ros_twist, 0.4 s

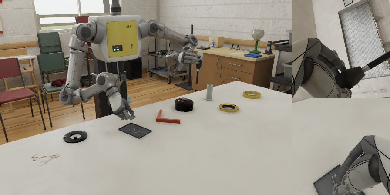R 551 -196 83, 23 60 -77, 79 -58 -22, 0, tips 19 45 122, 20 56 123, 7 49 68, -11 46 60. L 485 310 284, 88 47 -7, -47 80 -37, 27, tips 15 -28 134, 26 -71 135, 7 -71 135, -11 -71 131. Base. Camera 1479 -739 583, -78 52 -35, 56 83 -2

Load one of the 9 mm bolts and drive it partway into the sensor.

right_twist: {linear: {x: 0.029, y: 0.007, z: 0.032}, angular: {x: 0.26, y: -0.08, z: 0.55}}
right_gripper: {position: 0.000}
right_thumb: {thumb_x: 0.000, thumb_y: 0.000, thumb_z: 0.000}
right_index: {index_x: 0.000, index_y: 0.000, index_z: 0.000}
right_middle: {middle_x: 0.000, middle_y: 0.000, middle_z: 0.000}
right_ring: {ring_x: 0.000, ring_y: 0.000, ring_z: 0.000}
left_twist: {linear: {x: 0.044, y: -0.220, z: 0.002}, angular: {x: -0.44, y: -0.16, z: 0.05}}
left_gripper: {position: 0.013}
left_thumb: {thumb_x: 0.002, thumb_y: -0.001, thumb_z: 0.000}
left_index: {index_x: 0.000, index_y: 0.000, index_z: 0.000}
left_middle: {middle_x: 0.000, middle_y: 0.000, middle_z: 0.000}
left_ring: {ring_x: 0.000, ring_y: 0.000, ring_z: 0.000}
cmd_vel: {linear: {x: 0.000, y: 0.000}, angular: {z: 0.000}}
